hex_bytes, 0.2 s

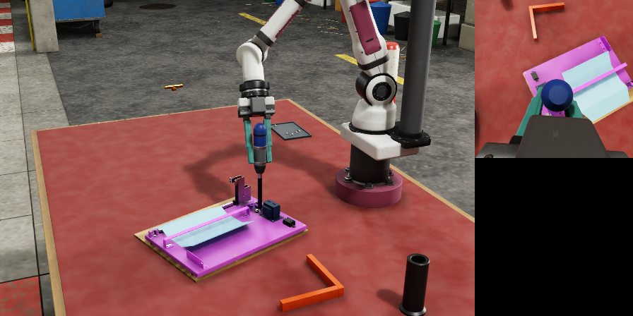R 43 529 1266, 6 88 -46, -99 0 -13, 29. Camera 1456, -1 38 92, 100 2 0

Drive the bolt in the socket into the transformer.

7EE7F182D800800800FF3
